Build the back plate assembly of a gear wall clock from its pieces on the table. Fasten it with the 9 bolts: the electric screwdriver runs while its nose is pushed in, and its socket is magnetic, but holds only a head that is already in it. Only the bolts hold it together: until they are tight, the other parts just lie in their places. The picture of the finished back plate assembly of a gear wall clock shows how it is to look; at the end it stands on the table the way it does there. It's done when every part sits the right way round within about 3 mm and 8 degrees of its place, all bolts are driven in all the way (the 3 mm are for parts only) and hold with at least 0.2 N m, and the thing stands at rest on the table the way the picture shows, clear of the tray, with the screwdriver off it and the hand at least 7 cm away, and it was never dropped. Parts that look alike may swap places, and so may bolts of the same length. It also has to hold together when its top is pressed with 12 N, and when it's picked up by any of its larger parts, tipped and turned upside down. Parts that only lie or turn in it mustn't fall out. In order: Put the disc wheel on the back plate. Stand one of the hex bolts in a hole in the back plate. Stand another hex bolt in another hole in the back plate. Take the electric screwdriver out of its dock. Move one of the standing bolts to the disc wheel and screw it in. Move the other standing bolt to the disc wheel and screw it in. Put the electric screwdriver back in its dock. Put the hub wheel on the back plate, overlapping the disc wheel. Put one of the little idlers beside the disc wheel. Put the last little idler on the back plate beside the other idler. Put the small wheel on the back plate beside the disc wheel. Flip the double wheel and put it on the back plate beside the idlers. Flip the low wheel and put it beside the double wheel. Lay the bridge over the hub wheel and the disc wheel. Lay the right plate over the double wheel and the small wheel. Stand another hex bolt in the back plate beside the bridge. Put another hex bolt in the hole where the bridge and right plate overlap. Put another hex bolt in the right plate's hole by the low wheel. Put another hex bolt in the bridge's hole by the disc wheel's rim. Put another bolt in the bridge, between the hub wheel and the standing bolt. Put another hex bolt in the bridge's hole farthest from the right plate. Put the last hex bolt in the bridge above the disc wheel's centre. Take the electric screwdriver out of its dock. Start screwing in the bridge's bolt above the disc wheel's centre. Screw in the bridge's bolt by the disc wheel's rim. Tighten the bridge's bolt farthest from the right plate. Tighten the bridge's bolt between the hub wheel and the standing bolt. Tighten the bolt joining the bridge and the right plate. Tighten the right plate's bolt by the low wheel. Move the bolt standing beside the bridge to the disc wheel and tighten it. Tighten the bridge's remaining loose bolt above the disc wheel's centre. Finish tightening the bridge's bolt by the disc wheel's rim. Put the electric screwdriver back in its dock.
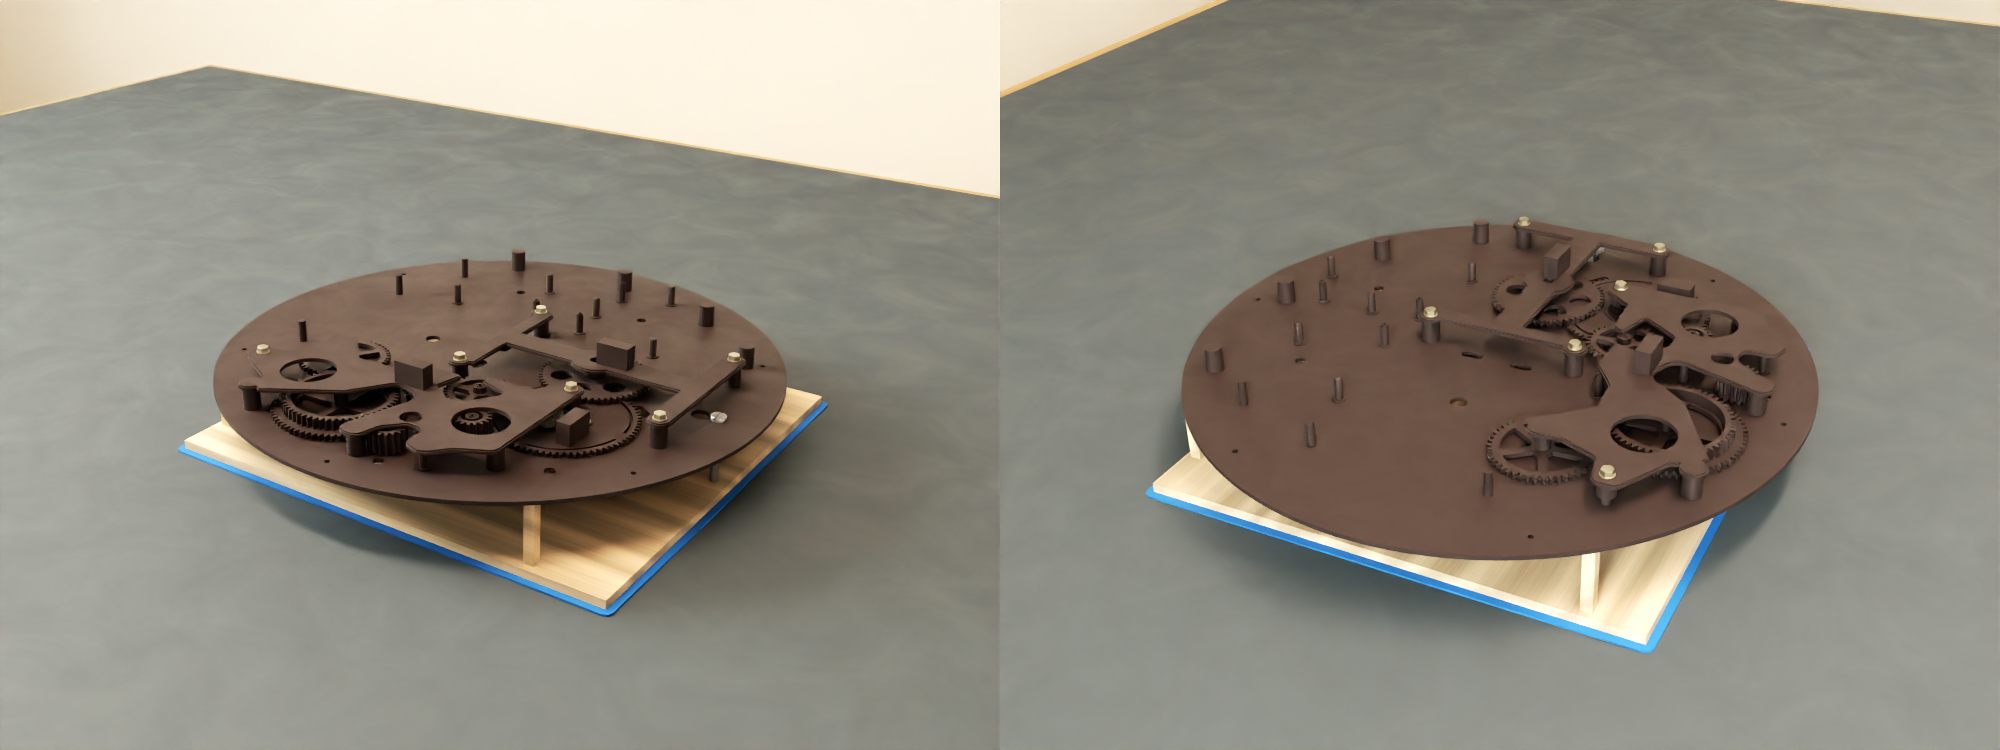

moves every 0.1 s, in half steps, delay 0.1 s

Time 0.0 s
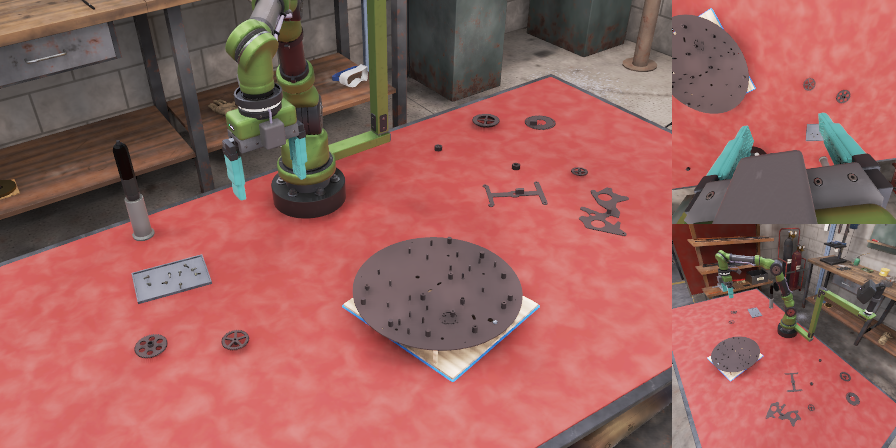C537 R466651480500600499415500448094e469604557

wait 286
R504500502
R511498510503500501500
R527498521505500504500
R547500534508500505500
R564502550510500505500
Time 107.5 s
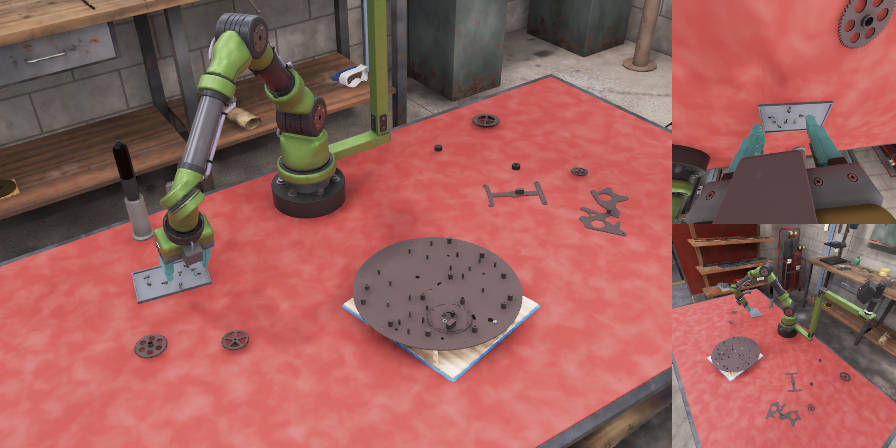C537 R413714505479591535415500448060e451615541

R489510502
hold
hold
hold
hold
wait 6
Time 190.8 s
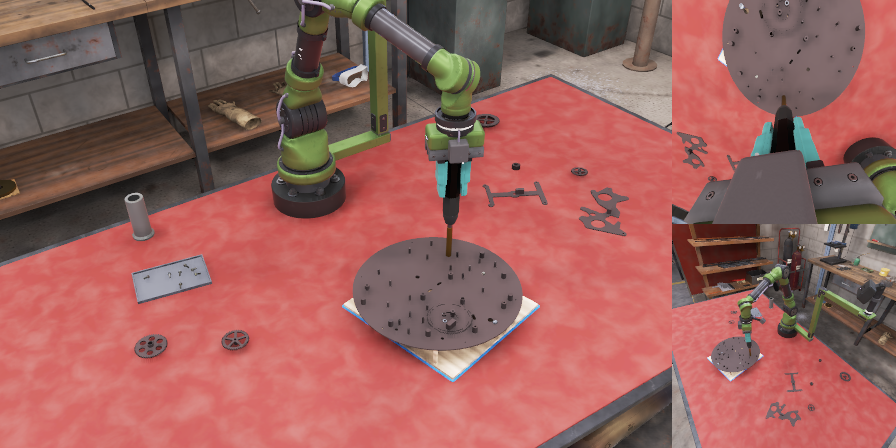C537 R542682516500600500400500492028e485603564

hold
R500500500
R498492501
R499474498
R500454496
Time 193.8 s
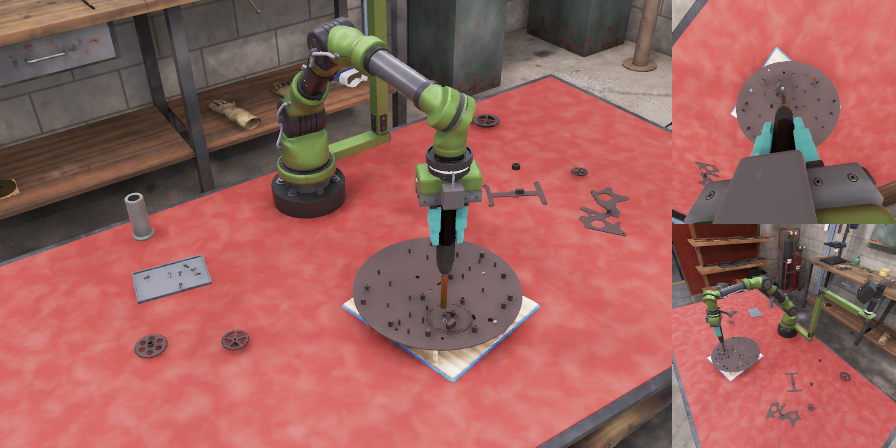C537 R535677475500600500400500492028e492618539

hold
hold
hold
R502500499
R505504497501500502500
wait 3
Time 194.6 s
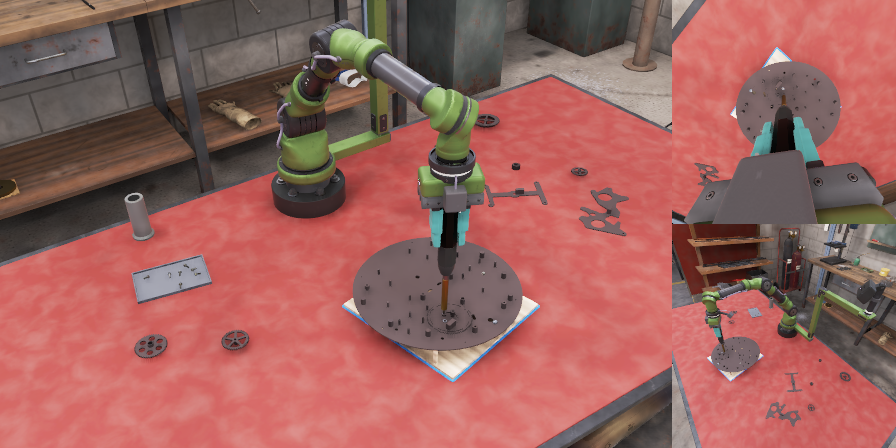C537 R536678475499600500400499492028e493619539

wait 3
R503502501
R503506501
R500506500
hold
hold
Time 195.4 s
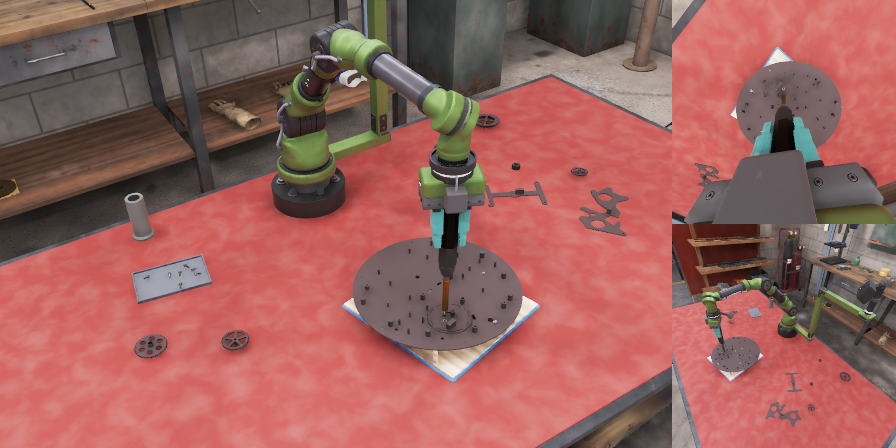C537 R536679475500600500400500492028e493619539

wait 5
R500500500
R498494501
R497490499
hold
hold
hold
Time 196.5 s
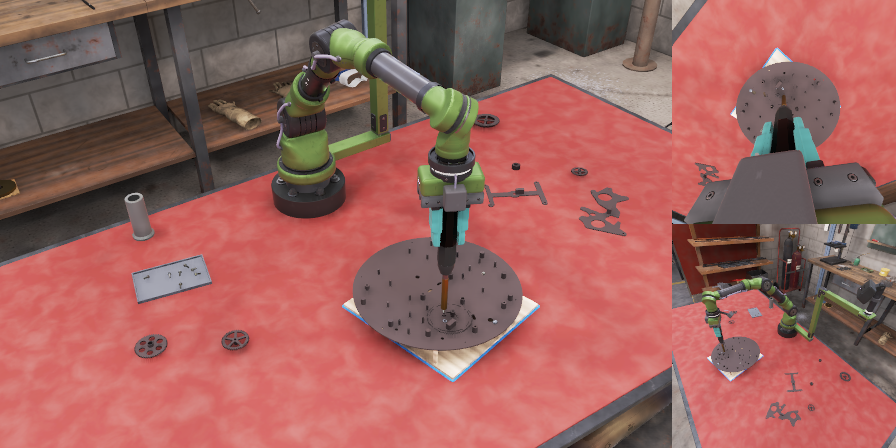C537 R536678475500600500400500492028e493619539

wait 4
R500502500
R500506500
R500508500
R500506500
hold
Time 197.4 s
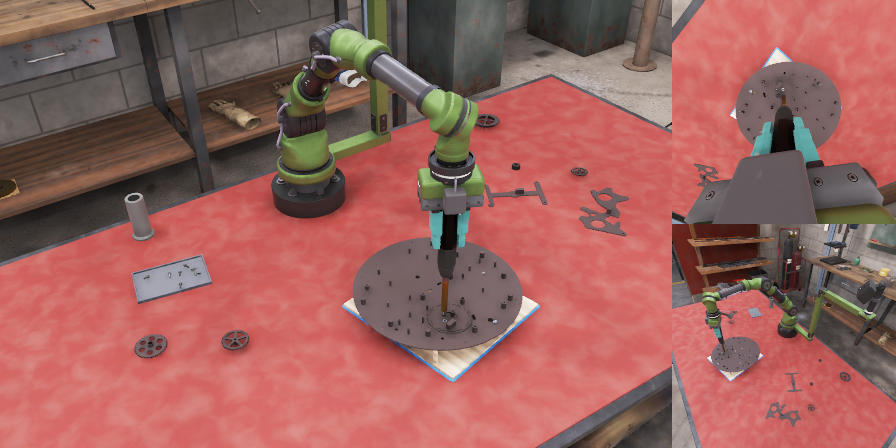C537 R536679475500600500400500492028e493619539

R500500500
R500500500
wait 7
R499498498
R497498495
R497500495
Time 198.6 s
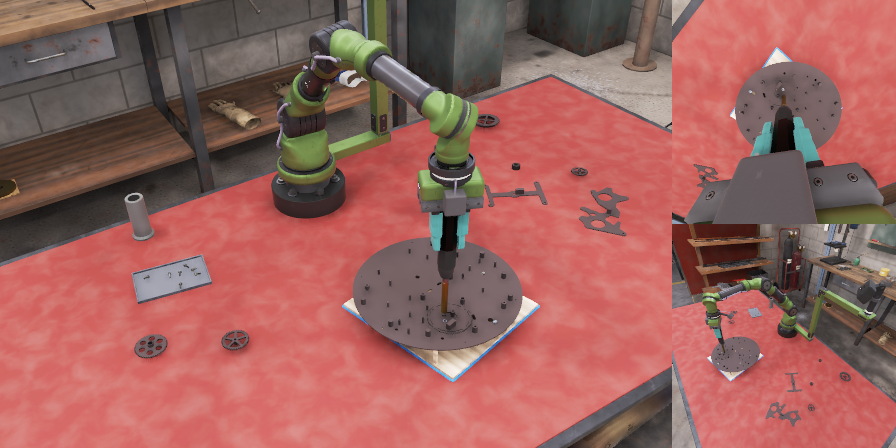C537 R536680475500600500400500492028e493619538

R498502497
R499502498
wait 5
R501502502
R506502506
R507502507
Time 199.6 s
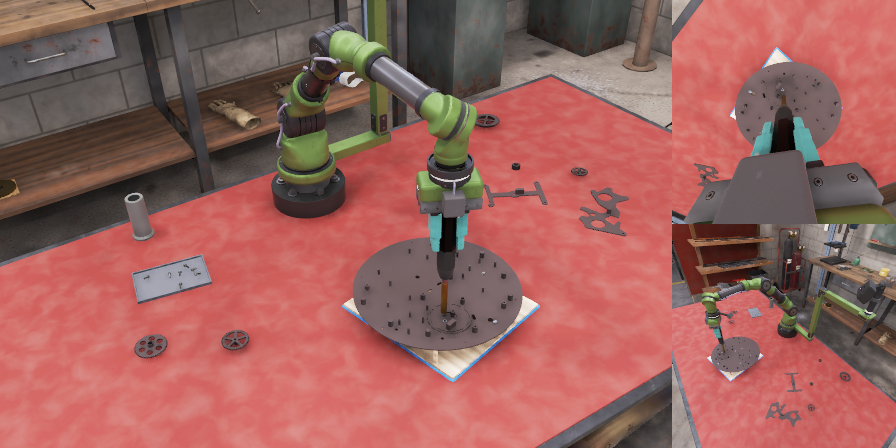C537 R536680474500600501400500492028e493619538

hold
R503502501
R499502498
R499502498
R499502498
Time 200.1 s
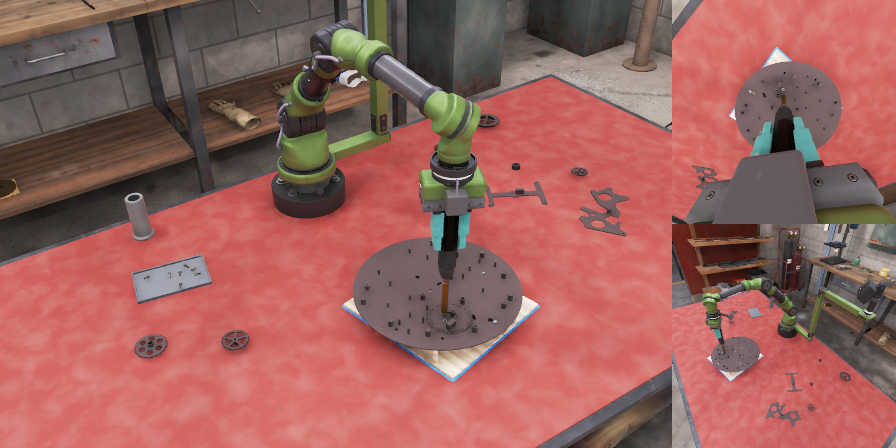C537 R536680475499600500400499492028e493619539

hold
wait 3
R500504500
R500508500
R500508500
R499510498
